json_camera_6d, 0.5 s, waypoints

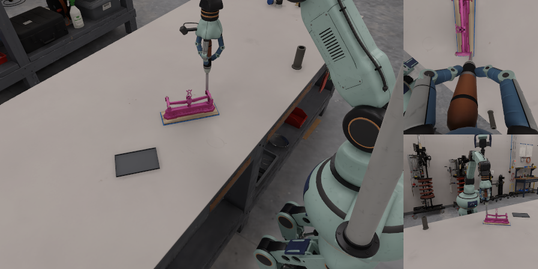R 22 -279 1108, -3 73 69, 25 -66 71, 22, tips 0 -25 144, 15 7 142, -14 7 141. Base. Camera 836, -1 -69 -73
{"arm": {"position": [0.022, -0.279, 1.108], "rotation": [-0.967, -0.192, 0.165, 0.252, -0.660, 0.708], "gripper": 0.022, "thumb": [0.000, -0.025, 0.144], "index": [0.015, 0.007, 0.142], "middle": [-0.014, 0.007, 0.141]}, "base": [0.000, 0.000, 0.000]}

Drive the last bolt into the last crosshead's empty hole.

{"arm": {"position": [0.023, -0.281, 1.105], "rotation": [-0.967, -0.191, 0.167, 0.252, -0.660, 0.707], "gripper": 0.007, "thumb": [0.000, 0.003, 0.129], "index": [-0.005, -0.009, 0.126], "middle": [0.006, -0.010, 0.126]}, "base": [0.000, 0.000, 0.000]}
